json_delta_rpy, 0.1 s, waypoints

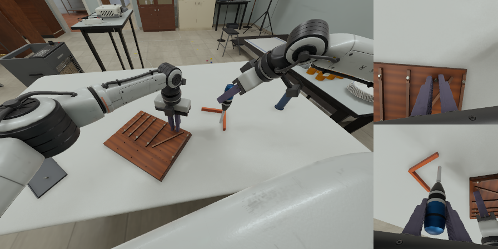R 461 -299 186, 52 18 -84, -33 94 0, 37. L 497 -98 36, 0 0 -100, -60 -80 0, 14. Base. Head -20 50. Camera 143 -26 490, 60 -22 -77, -34 -94 0

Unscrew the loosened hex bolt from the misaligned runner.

{"right": {"position": {"x": -0.5, "y": -0.1, "z": 0.8}, "rotation": {"roll": -0.1, "pitch": 0.1, "yaw": 0.3}, "grip": 0.21}, "left": {"position": {"x": -1.1, "y": -0.8, "z": 0.2}, "grip": 0.00}, "base": {"forward": 0.0, "left": 0.1, "turn_left": 0.0}, "head": {"pan": 0.2, "tilt": 0.1}}
